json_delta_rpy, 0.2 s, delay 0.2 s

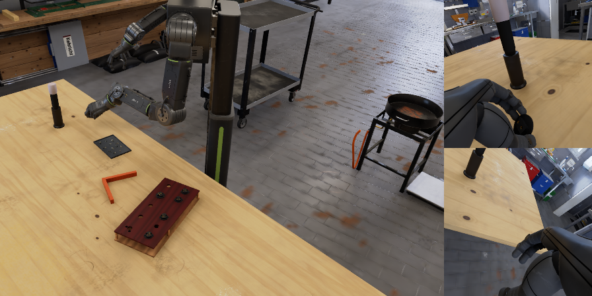R 403 -293 902, 0 0 -100, 97 26 0, 42, tips 12 12 104, 20 67 105, 5 67 105, -8 34 55, -18 33 50. L 463 19 808, 28 -41 -87, -90 -43 -8, 27, tips 13 -18 104, 20 -57 106, 6 -58 105, -8 -34 52, -18 -34 47. Base. Camera 18 1646 1787, -7 -82 -57, -100 4 8

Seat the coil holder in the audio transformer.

{"right": {"grip": 0.52}, "left": {"position": {"x": -0.1, "y": 0.0, "z": 8.3}, "grip": 0.16}}
